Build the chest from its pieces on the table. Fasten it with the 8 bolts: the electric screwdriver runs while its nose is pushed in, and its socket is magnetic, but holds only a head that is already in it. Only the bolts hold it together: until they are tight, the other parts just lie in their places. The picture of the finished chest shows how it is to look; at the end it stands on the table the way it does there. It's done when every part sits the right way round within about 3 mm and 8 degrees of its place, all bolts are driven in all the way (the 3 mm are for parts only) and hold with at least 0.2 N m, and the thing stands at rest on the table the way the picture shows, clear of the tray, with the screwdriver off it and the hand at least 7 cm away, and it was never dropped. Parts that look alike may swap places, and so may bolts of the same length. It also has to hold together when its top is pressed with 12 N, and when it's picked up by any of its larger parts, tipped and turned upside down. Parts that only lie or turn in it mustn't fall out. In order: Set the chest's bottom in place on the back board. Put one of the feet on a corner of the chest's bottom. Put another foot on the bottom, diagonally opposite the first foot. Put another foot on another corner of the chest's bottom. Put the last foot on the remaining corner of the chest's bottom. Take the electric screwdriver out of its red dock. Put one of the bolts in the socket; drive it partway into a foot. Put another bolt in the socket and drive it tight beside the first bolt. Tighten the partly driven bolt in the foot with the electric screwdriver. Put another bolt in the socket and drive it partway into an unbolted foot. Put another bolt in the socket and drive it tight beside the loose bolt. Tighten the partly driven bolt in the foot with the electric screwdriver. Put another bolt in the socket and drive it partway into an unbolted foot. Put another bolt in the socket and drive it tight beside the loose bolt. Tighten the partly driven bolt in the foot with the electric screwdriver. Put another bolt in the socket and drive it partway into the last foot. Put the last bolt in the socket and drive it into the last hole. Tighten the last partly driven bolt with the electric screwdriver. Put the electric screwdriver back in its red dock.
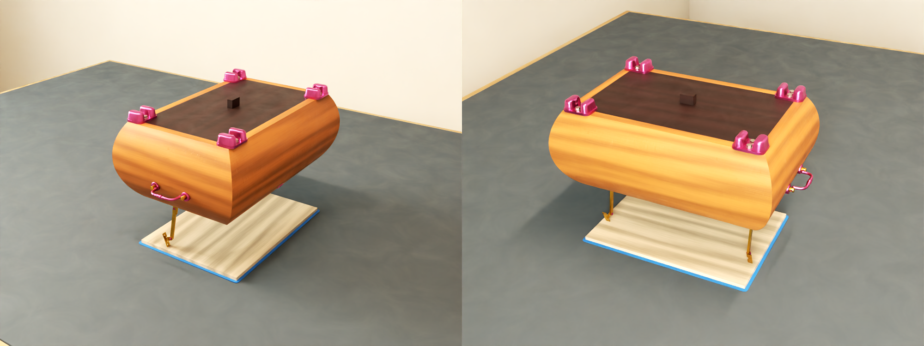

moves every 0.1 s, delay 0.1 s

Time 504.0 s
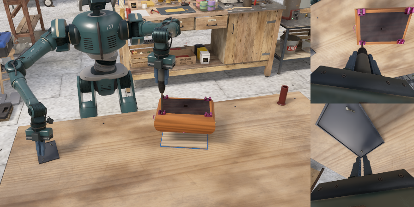C531 R360737529498596471600500491008e320660603 L503658555499600501593501464032e516619628

hold
hold
hold
L500500501
L500501501
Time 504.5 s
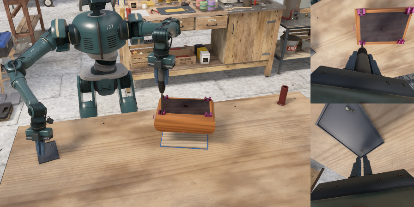C531 R360737529498596471600500491008e320660603 L503658555499600501593501464032e516619628

hold
L500500500
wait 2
L500500501
hold
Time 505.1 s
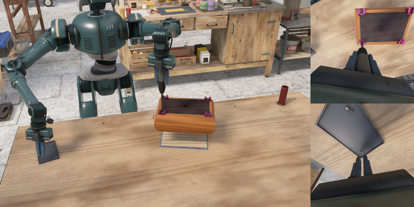C531 R360737529498596471600500491008e320660603 L503659555499600501593501464032e517620628

L499499501
hold
L499500500
hold
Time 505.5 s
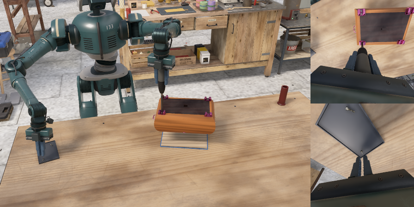C531 R360737529498596471600500491008e320660603 L502659556499600501593501464032e517620628

L500500499
hold
hold
L501499500
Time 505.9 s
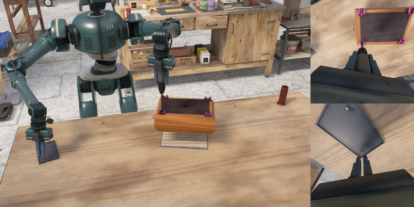C531 R360737529498596471600500491008e320660603 L502659555499600501593501464032e517620628

hold
hold
hold
hold
L499499500
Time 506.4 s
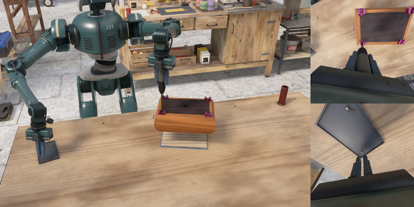C531 R360737529498596471600500491008e320660603 L503659555499600501593502464032e517620628

hold
hold
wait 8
L500501500
L500504501
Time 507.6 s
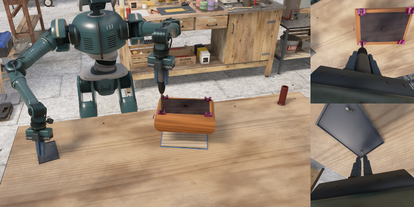C531 R360737529498596471600500491008e320660603 L502659555499600501593501464032e517620628

L501507501
L501508500
hold
L501506500
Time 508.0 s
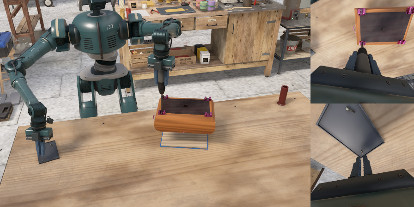C531 R360737529498596471600500491008e320660603 L502660556499600501593501464032e518620628

hold
L501507500
hold
L501507499
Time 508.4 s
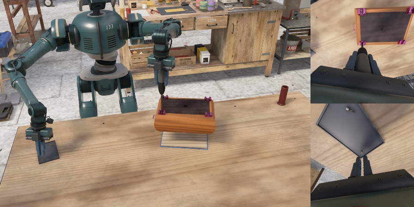C531 R360737529498596471600500491008e320661603 L502660556499600501593501464032e518621628

hold
L501508500
hold
hold
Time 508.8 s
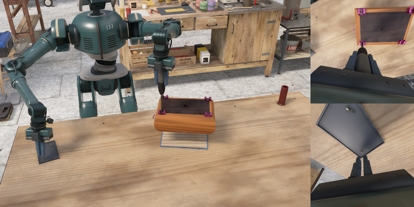C531 R360737529498596471600500491008e320660603 L502660556499600500593501464032e518621628

hold
hold
hold
hold
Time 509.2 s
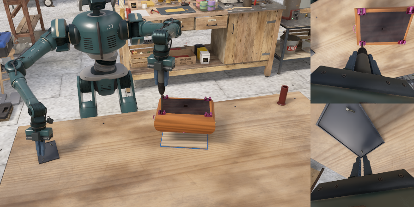C531 R360737529498596471600500491008e320661603 L502660556499600501593501464032e518621628

hold
hold
hold
Le499539491
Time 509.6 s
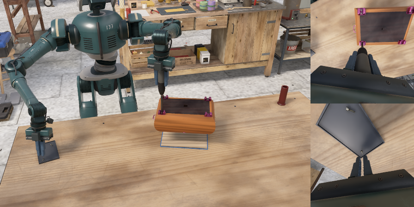C531 R360737529498596471600500491008e320660603 L502660556499600501593501464032e518621628

L501508500
hold
L503507500
hold
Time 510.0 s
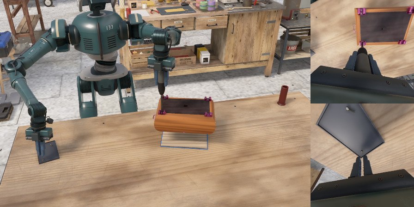C531 R360737529498596471600500491008e319661603 L502661556499600501593501464032e517630626

hold
hold
L501508500
hold
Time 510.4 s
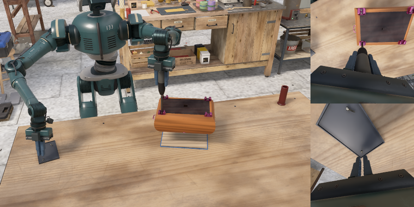C531 R360737529498596471600500491008e319661603 L502661556499600500593501464032e517630626

hold
hold
hold
hold
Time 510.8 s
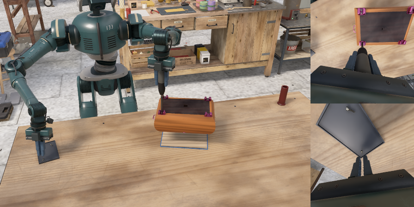C531 R360737529498596471600500491008e319661603 L502661556499600500593501464032e518630626

hold
L501508500
hold
hold
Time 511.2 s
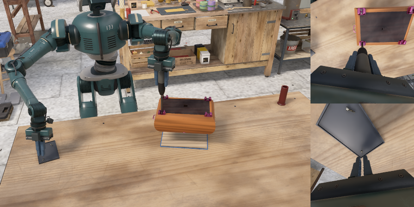C531 R360737529498596471600500491008e319661603 L502661556499600500593501464032e518630626

hold
hold
R501503499
R501509498 L501508499
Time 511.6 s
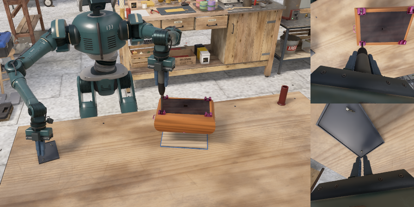C531 R360737529498596471600500491008e319661603 L502661556499600500593501464032e518630626

R502514497
R501514496
R500511496
R500508497
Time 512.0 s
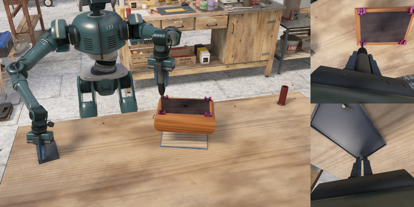C531 R360742528498596471600500491008e322663602 L502661556499600501593501464032e517630626

R500506498
R500504498
R500502499
L501508500
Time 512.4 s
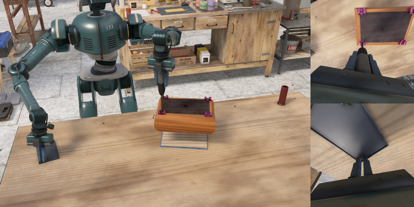C531 R360744527498596471600500491008e323664602 L502661556499600501594501465032e517630626

hold
R500501500500500500492
hold
hold
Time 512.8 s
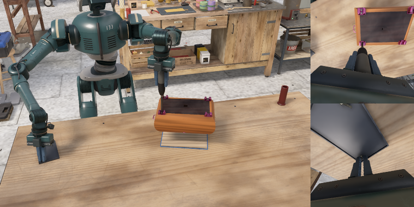C531 R360744527498595470600499491004e323664602 L502661556499600500593501464032e518630626

hold
hold
R501500499
hold
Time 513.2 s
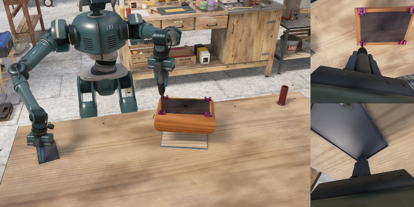C531 R360744527498596470600499491002e323664602 L502661556499600500593501464032e518630626

hold
hold
hold
hold
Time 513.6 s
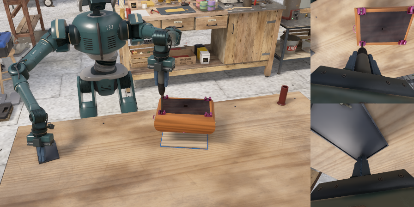C531 R360744527498596470600499491002e323664602 L502661556499600500593501464032e518630626

hold
hold
hold
hold
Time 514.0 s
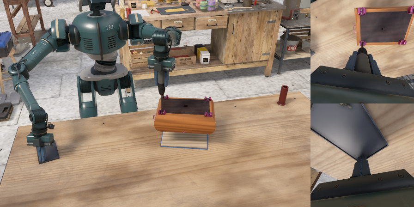C531 R360744527498596470600499491002e323664602 L502661556499600500593501464032e518630626

R500500500
R500498504
R500496507
R500499507
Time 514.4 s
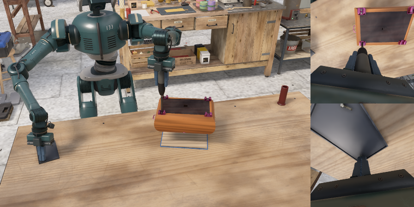C531 R360743528498595470600499491002e323664602 L502661556499600500593501464032e518630626

R501504505500501500514
R501505503500500500507
hold
hold
